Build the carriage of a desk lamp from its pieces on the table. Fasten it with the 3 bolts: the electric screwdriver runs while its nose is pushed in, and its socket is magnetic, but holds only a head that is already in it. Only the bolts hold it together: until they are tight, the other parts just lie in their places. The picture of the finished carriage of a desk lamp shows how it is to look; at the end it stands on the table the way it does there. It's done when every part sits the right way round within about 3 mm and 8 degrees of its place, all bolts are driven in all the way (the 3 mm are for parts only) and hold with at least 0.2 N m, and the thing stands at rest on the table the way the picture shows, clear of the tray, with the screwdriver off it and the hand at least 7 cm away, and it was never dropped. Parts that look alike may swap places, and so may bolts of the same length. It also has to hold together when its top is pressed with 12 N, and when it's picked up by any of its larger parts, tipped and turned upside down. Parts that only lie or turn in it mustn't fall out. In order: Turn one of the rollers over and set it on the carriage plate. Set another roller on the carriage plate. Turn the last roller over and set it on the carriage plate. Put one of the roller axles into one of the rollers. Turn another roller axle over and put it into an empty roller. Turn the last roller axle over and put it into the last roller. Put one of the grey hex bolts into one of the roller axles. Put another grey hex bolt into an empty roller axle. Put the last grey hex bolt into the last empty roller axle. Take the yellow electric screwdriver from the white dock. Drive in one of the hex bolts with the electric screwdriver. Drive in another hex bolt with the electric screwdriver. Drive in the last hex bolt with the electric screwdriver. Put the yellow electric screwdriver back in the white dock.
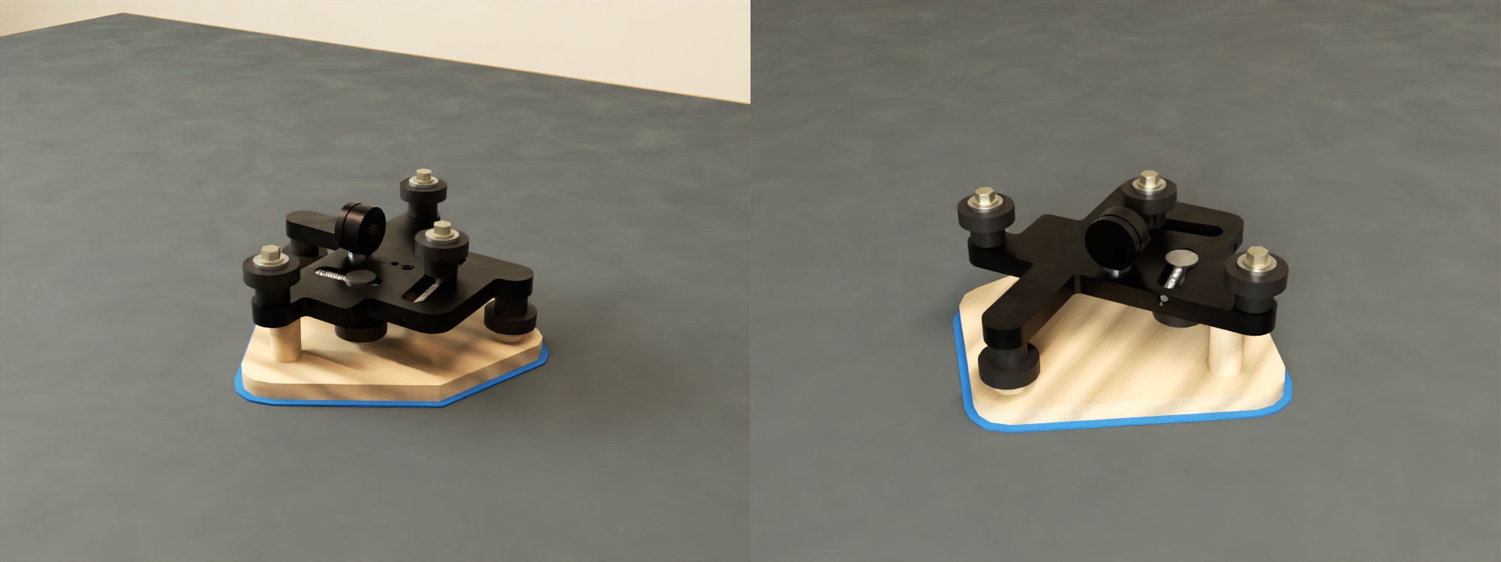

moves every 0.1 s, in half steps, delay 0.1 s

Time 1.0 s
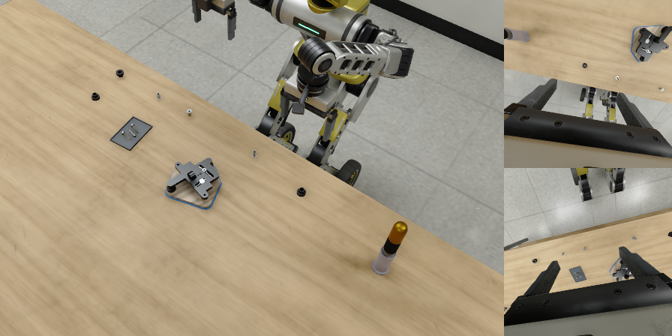C553 R481729546500600499580500439110e456707605 L538729457500600500420500560110e592707493

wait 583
R500502500 L500502500
Le507494495
Le512488491
Le515484490
Re491484505 Le517482489
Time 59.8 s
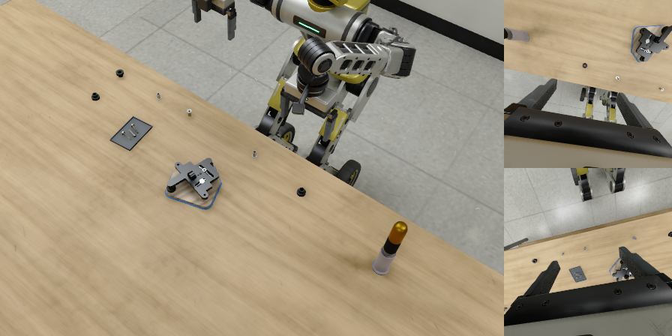C553 R481729546500600499580500440110e454706606 L538729457500600500420500560110e594704492

Re489480506 Le519480489
Re489478506 Le518478487
Re489478506 Le519476489
Re489476506 Le517474489
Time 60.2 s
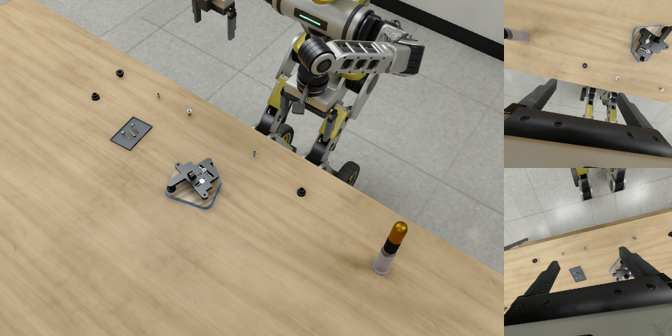C553 R481729546500600499580500440110e452701607 L538729457500600499420500560110e598700489

Re489476504 Le515474490
Re489476504 Le514474491
Re491478504 Le514476491
Re493480503 Le510480492
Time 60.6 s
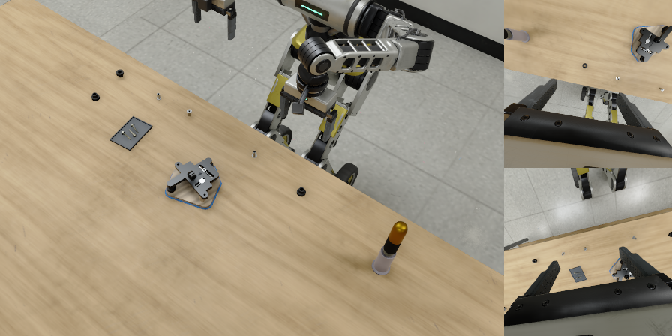C553 R481729546500600499580500439110e450696608 L538729457500600499420500560110e601694487

Re494482502 Le508482493
R500498500 L500498500
Re496488501 Le505488496
hold
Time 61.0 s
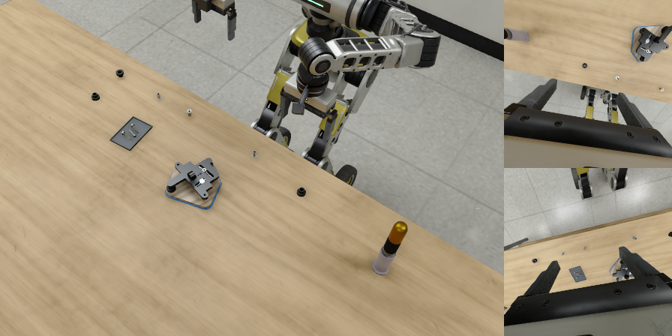C553 R481730546500600499580500440110e449693608 L538729457500600500420500560110e603691486

hold
hold
hold
hold
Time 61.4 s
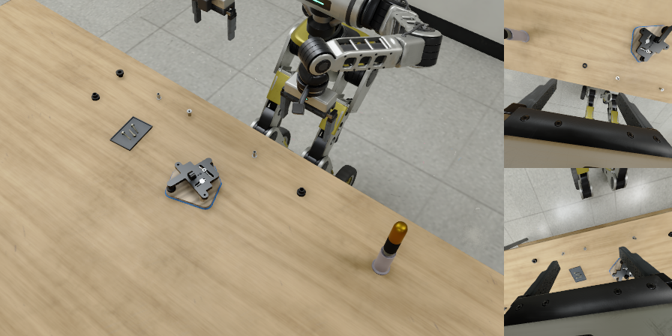C553 R481729546500600499580500440110e449692609 L538729457500600500420500560110e603691486

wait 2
B500500498
R498500505500502500500 L492500501500502500500 B502500488
R489500517500506500500 L472500506500506500500 B505500471
R480500533500510500500 L447500513500510500500 B508500454
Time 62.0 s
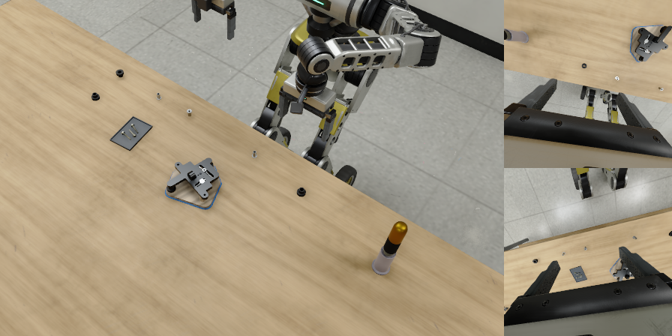C553 R479729548499600499578500437110e448693614 L534729458500600500422500562110e596691484

R479500542500512500500 L435500520500512500500 B510499443
R484500538500512500500 L446500520500512500500 B510499440
R492500524 L469500514 B509500445
R501498502 L498498501 B507500456
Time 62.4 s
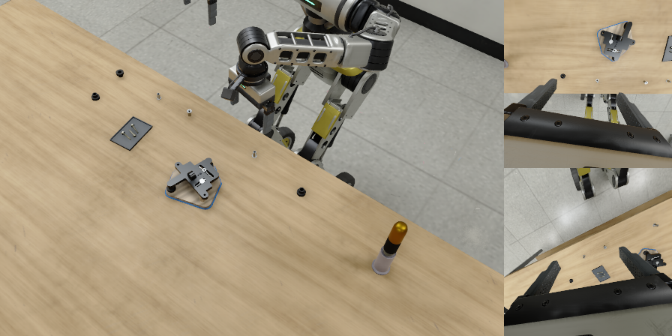C553 R466729569499600499559500420110e450695639 L497729468500600500440500580110e564691481

R507498480500494500500 L527498486498494501500 B505500473
R509500462500490500500e498486467 L547500472498490501500 B505500490
R511500455500488500500 L556500468500488500500 B514500500
R509500460500488500500 L547502472503488501500 B529500502
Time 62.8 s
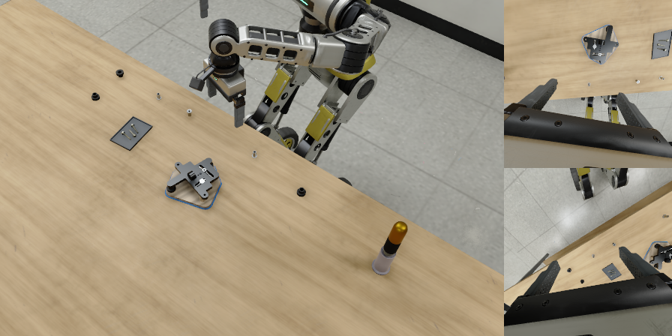C553 R464729569499600499558500418110e450693636 L493729468500600499441501581110e564691476

R502502476 L523504483 B543500500
R496504489 L505502492 B549500499
L502500499499500498500 B545500500
R502498499500498500500 L504498500 B533500500
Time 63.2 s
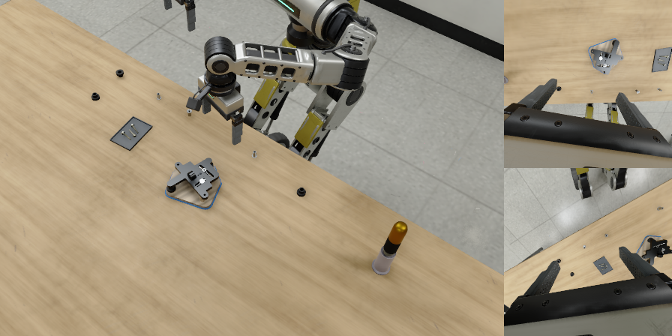C553 R449730552500600499561499421110e434692621 L482729452500600500438500578110e552691463

B516500500
R504498500 L509496501500498500500 B505500508
R507498489500496500500 L521496494500494500500 B502500524
R510500469500492500500 L542500480500490500500 B505500541
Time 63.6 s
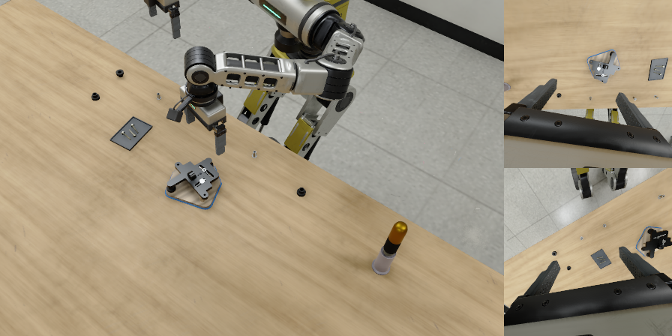C553 R446729548500600499563499423110e429692613 L482729448500600500436501577110e553691459

R515502454501488502500 L558504472500488500500e556500490 B509500554
R517500459501488502500 L558502478501488502500 B511501560
R514498474500490500500 L541498489501492502500 B510501558
R505500492 L514500497 B508500548
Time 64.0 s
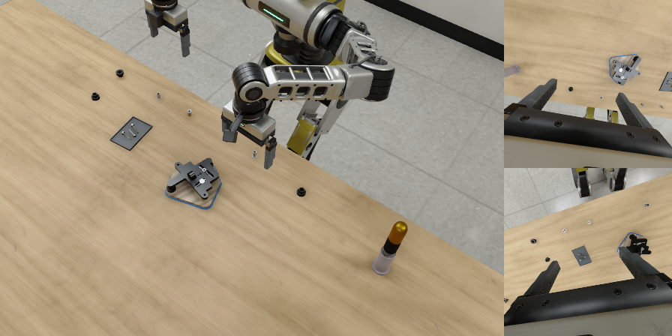C553 R454729522500600500580500440110e424691583 L512729434499600500419500559110e581692460

R494500513498504501500 L482498504499504498500 B506500533
R480500531498512501500 L450498510499510498500 B503500514
R474500538500514500500 L436500511499512498500
R477500536499512498500e490502542 L440500512500512500500
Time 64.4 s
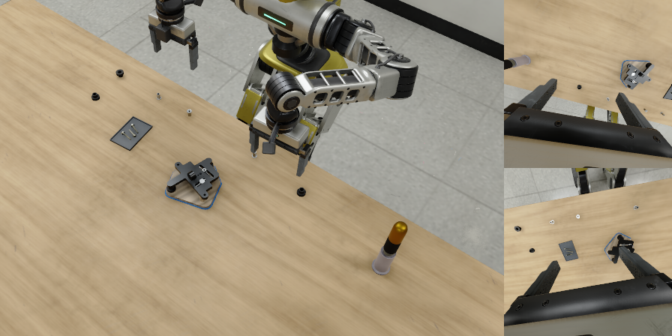C553 R455729517499600499583500444110e421692580 L517729431500600500417500555110e579691461

R486500525 L462500508500508500500
R495500510500502500500 L484502502
R499500503
hold
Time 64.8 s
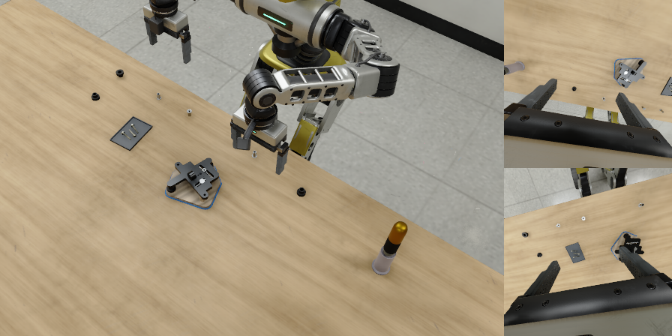C553 R452729521500600499580499440110e420692584 L510729433500600500420501559110e574691461

L500498500
hold
hold
hold
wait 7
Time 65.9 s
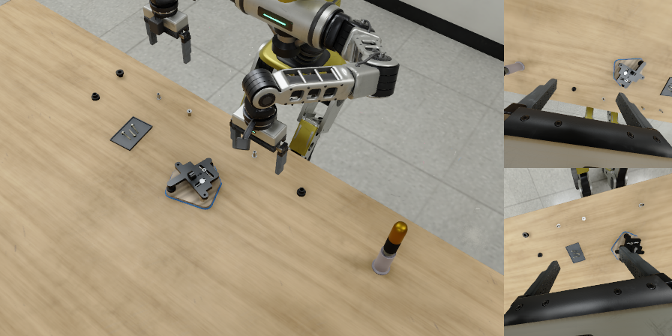C553 R452729521500600499580499440110e420692584 L510729433500600500420500559110e574691461

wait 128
R498502501
R493506503500502500500
R481514507500506500460
R467524515500512500460
R454536519500518500460
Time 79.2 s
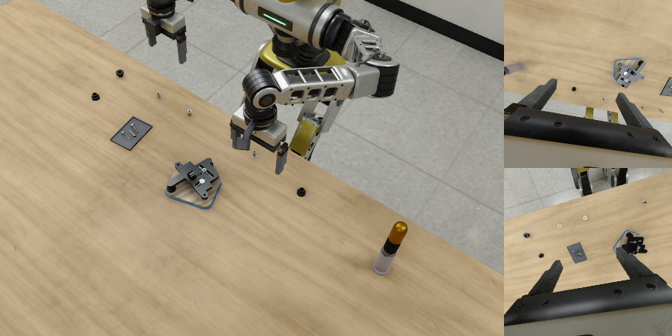C553 R448732523500600499577499436070e419694587 L510729433500600500420500559110e574691461

R439548525500522500464
R430556529500524500500
R425558533500526500500
R425558533500526500500e493532554
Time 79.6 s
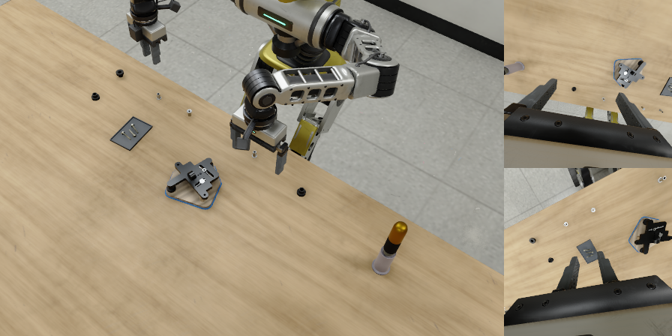C553 R434744529500600499565499424034e415703598 L510729433500600500420500559110e574691461

R424558531500526500500
R424556531501526502500
R424560531501528502500
R424560531500528500500
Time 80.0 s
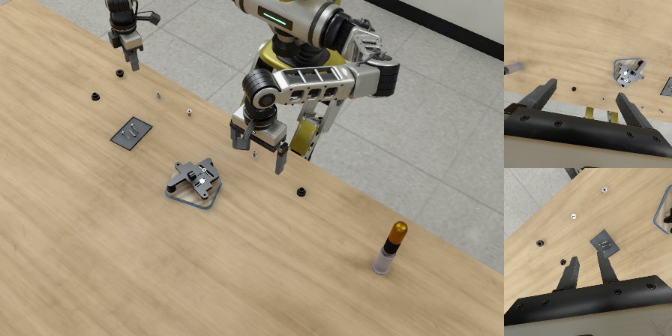C553 R417756536500600499548500412034e415710608 L510729433500600500420500559110e574690461

R425558533500526500500
R425558533501526502500
R424558531501526502500
R426558530500526500500
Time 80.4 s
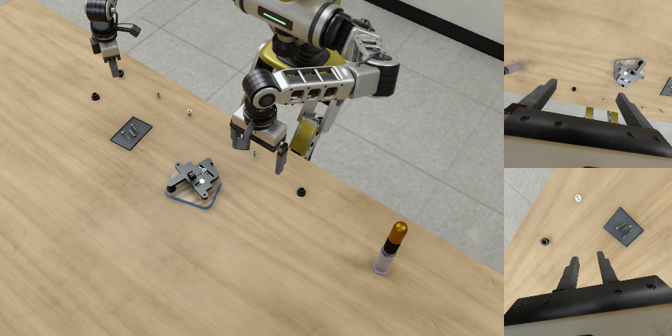C553 R401769543500600500530500405034e415715613 L510729433500600500420500559110e574690461

R428558529500526500500
R430558529501526502500
R437558526499524503500
R448556522498518501500
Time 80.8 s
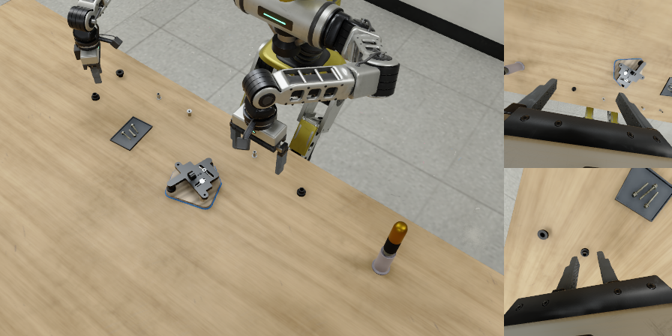C553 R386782549500600500511500401034e415719614 L510729433500600500420500559110e574690461

R463548516500512500500e497504493
R478538508501508502500 Le498502501
R491526504e499504496
R498518501 Le498506501
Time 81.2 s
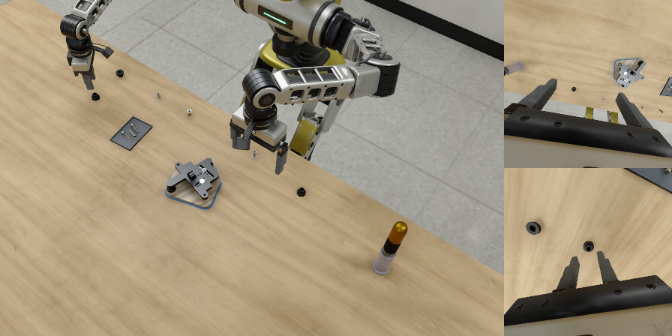C553 R380790551499600500505500400034e415721613 L509729433500600500420501559110e574690461

Re499494498
hold
hold
R501502502
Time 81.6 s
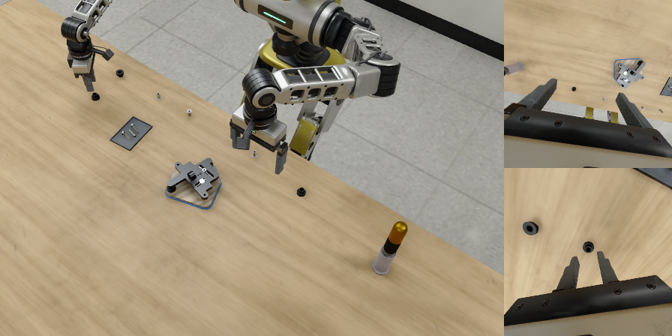C553 R380791551499600500505500400034e415720613 L510729433500600500420500559110e574690461

hold
hold
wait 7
R500500500500500500492
R500504500
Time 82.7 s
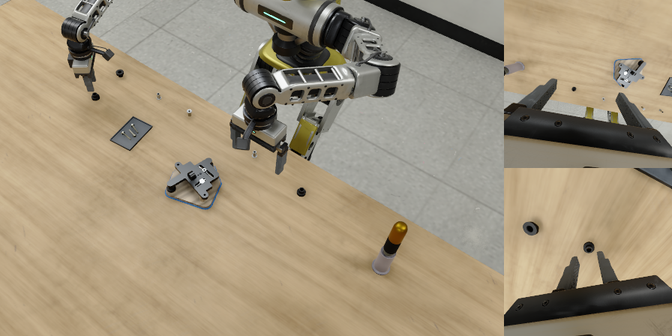C553 R380791551499600500505500400026e415720613 L510729433500600500420500559110e574690461

R499510498
R501520497
R501528497
R501530497
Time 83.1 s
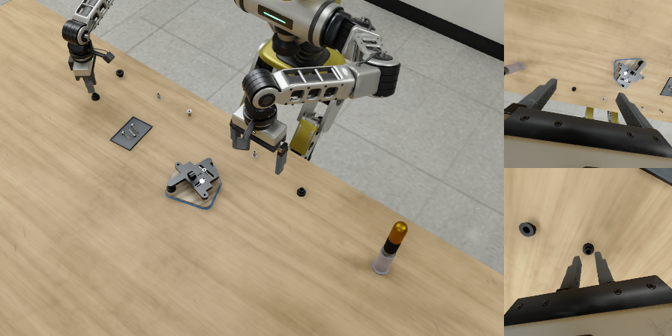C553 R380795551499600500505500400026e415721612 L510729433500600500420500559110e574690461

R500528500
R500526500
R500522500
R499516498
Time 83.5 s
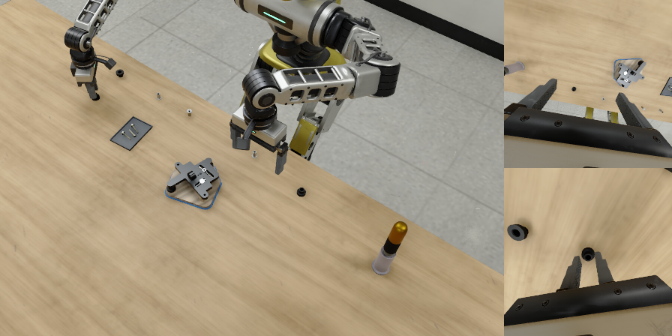C553 R380800550499600500505500400026e414723610 L510729433500600500420500559110e574690461

R500512500
hold
hold
R500500500499500498483
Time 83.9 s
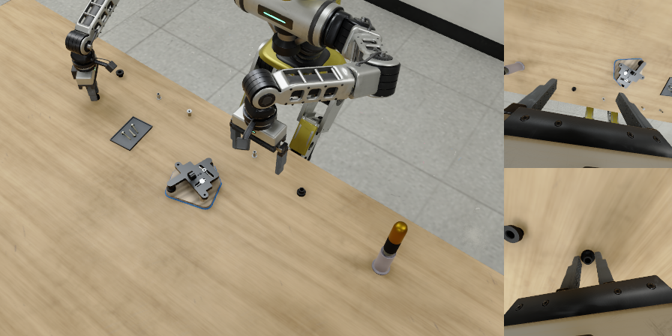C553 R380802550499600500505500400026e414723610 L510729433500600500420500559110e574690461

hold
R500500500500500500500
hold
hold
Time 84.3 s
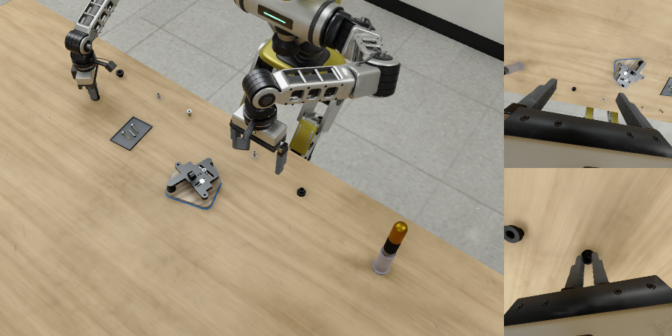C553 R380802550499600500505500400016e414723610 L510729433500600500420500559110e574690461

R500500500500500500493
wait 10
R500496500 L498502505503498503500
R500490500 L496506512505496507460
R502478499 L493516526511492513460
R504468499499500498500 L490524542519488521460
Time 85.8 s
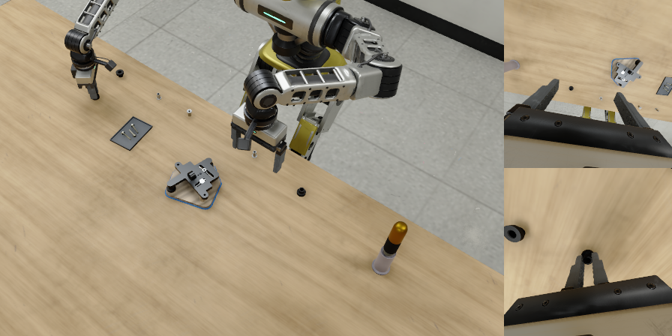C553 R381800550499600500505500400016e414723610 L509730436495600504418494557072e577691460

R515462494496500495500 L486530559526484529469
R533458485492500490500 L482534571532480535500
R555458475487500482500 L480538578538478537500
R573464468482500475500 L479538581540478538500
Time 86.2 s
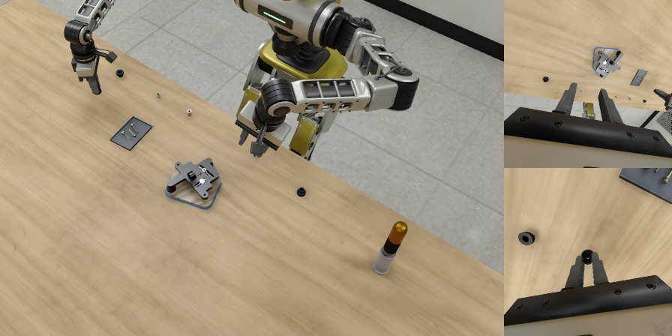C553 R387791547507600494505494400016e415721614 L505737450470593523416463540041e590700458

R586470461479500472500 L479536581544478537500e565552503
R595474458477500468500 L481534580546480536500
R598474454475500467500 L481534580548482536500
R598474454474500465500 L481534580548484536500
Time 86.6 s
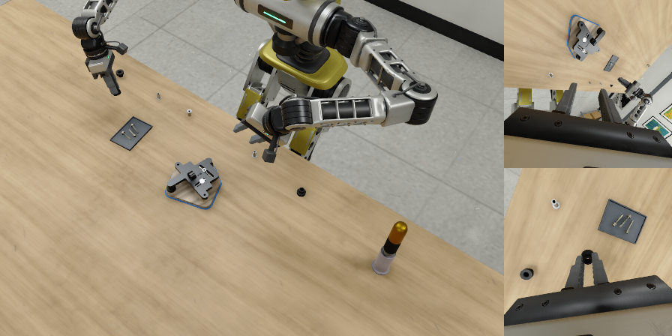C553 R407785538528593478502476403016e416721617 L501745467443570543426433511041e602712459

R598472454474500465500 L481534580549486533500
R598470454475500467500e502500506 L482534577551488532500
R598470454475500467500 L486532576551490532500
R597470457475500467500 L487532573550490530500
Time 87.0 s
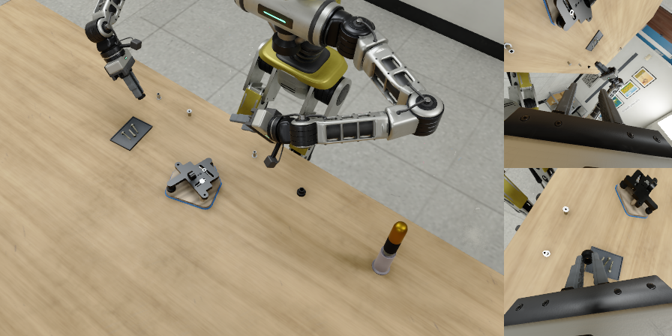C553 R428779529550578462494459409016e417722619 L497752483426536557445420478041e609724462

R595470458475500467500 L489530566546494525500
R595468458475500467500 L490524557540496521500
R595466458475500467500 L493516543530498517500
R595466458475500467500 L495510527519500512500
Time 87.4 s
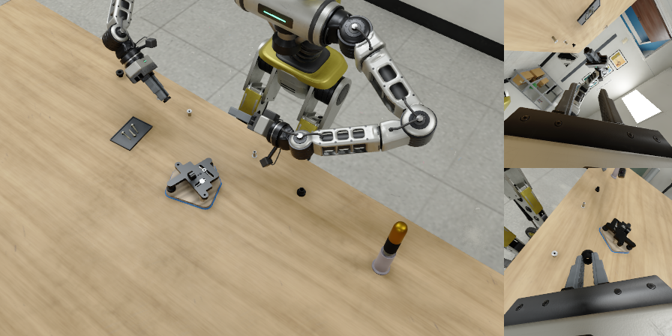C553 R451771519568552448481445419016e417725618 L495757496420504560459423451041e609737464

R595466458475500467500e493518477 L499506513511500507500
R593468458475500467500 L500502504
R593466458475500467500
R592468461475500467500
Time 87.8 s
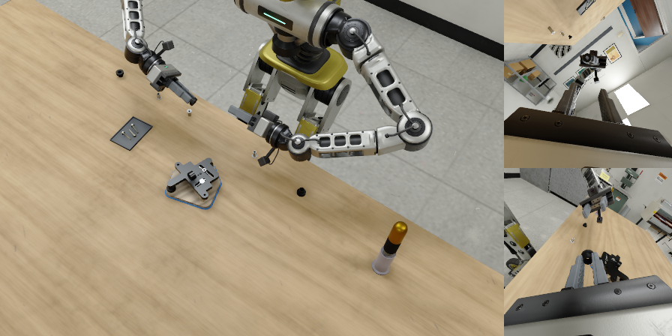C553 R469764511577528442468438428016e415731612 L495758497420501560461424449041e609741465

R583472465476502471500
R570474469479502474500
R551480477486500480500
R533488485491500488500
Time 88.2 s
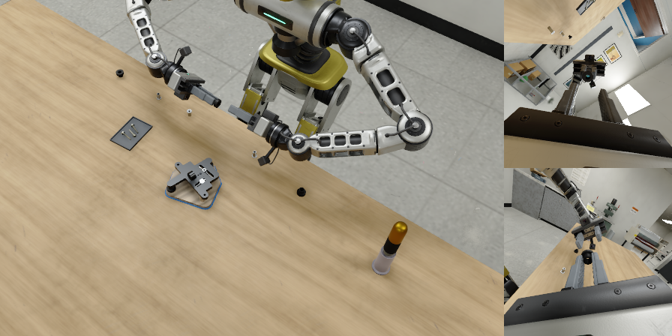C553 R485759504580502440455436438016e417743604 L495758497420501560461424449041e609741465

R517494494495500493500
hold
hold
hold
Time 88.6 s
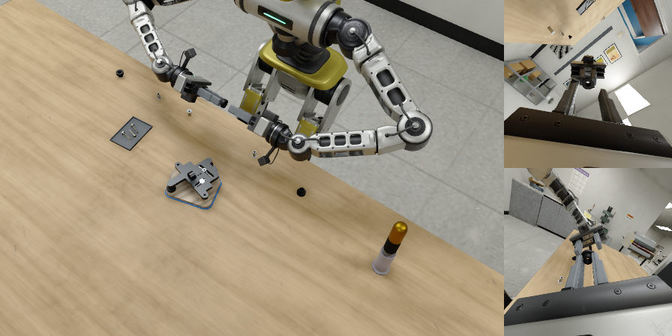C553 R487758503580500440454436439016e417745603 L495758497420501560461424449041e609741465

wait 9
L500500500500500500496
L497500503
L492500507
L484500515e485518501
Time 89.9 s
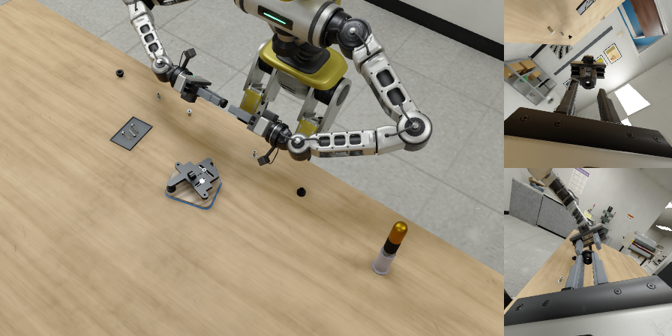C553 R487758503580500440454436439016e417745603 L494758498420501560461424449037e608741464

L475500520
L474500521e476524498
L475500518
L482500513
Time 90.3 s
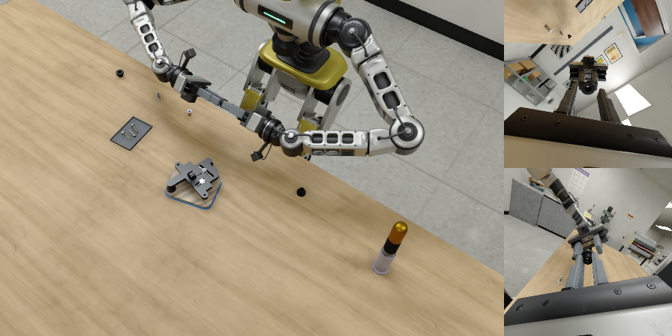C553 R487758503580500440454436439016e417745603 L488758503420501560461424449037e604746464

L488500509
L495500504
hold
L500500500500500500481
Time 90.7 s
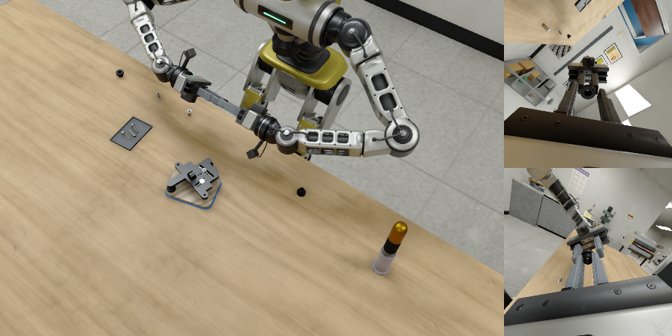C553 R487758503580500440454436439016e417745603 L487758503420501560461424449037e602746464

hold
hold
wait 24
R500500500498500501515
R500500500498500501514
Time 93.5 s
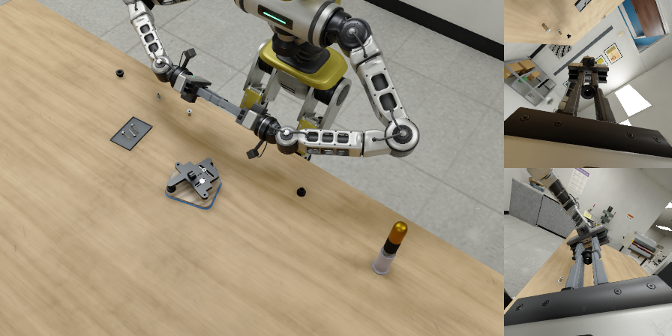C553 R487758503580500440454435439027e417745603 L487758503420501560461423449025e602746464

R500500500500500500500
hold
R498500501
R491500505
R480502516501500502500
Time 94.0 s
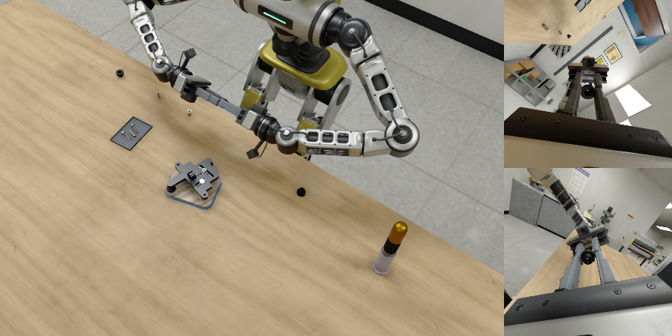C553 R486758504580500440454435439030e417745604 L487758503420501560461424449025e602746464

R467504527504500505500 L499500498497500499500
R452508537508500510515e495456544 L496504491494500496500
R437516549513500518500 L493510481487500488500
R426522560518500525500 L491516469478502481500
